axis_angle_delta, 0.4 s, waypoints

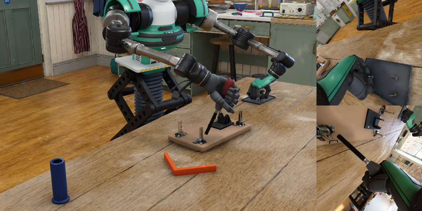R 756 -250 154, 90 9 -42, -27 88 -39, 0, tips 35 62 103, 20 36 70, 5 35 71, -9 30 68, -21 29 67. L 452 261 3, -5 5 -100, 59 81 1, 4, tips 17 -33 106, 18 -61 108, 6 -44 74, -10 -40 66, -21 -39 59. Base. Camera 1612 -1289 594, -73 60 -31, 64 77 -1

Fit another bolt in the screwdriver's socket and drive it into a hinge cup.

right position: -0.1 0.0 0.1; rotation: -0.13 0.99 0.00 0.3; thumb: -0.1 0.3 -0.1; index: 0.1 1.0 -1.1; middle: -0.1 0.6 -1.7; ring: -0.1 1.0 -1.8; little: -0.1 1.0 -2.2
left position: 0.0 0.0 -0.5; gripper: 0.3; thumb: 0.0 0.0 0.0; index: -0.1 0.0 0.0; middle: 0.0 0.0 0.0; ring: 0.0 0.0 0.0; little: 0.0 0.0 0.0
base: 0.0 0.0 0.0
